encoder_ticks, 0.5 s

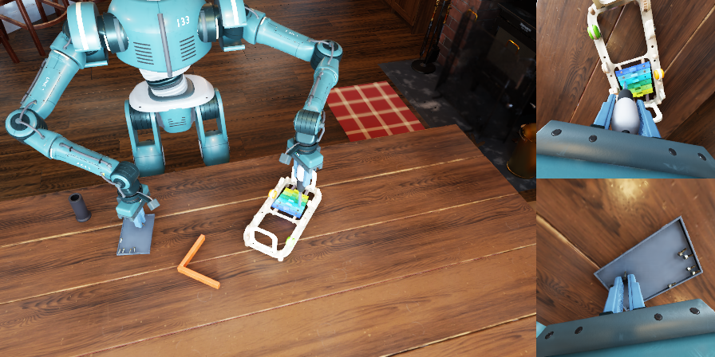R joints 56 39 -87 95 61 -75 1, 421 -171 16, 0 0 -100, 85 -52 0, 10. L joints 72 55 -78 89 79 -86 -39, 498 324 167, 1 0 -100, -95 -31 -1, 34. Torso joints 439. Base. Camera 1309 -23 1074, -66 20 -72, 26 96 2
2684,2492,1061,3134,2747,1198,2058,10,2864,2674,1158,3063,2950,1068,1606,34,439,0,0,2048

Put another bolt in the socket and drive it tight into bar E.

2683,2492,1061,3133,2746,1198,2060,10,2865,2675,1158,3064,2949,1066,1607,0,439,0,0,2048
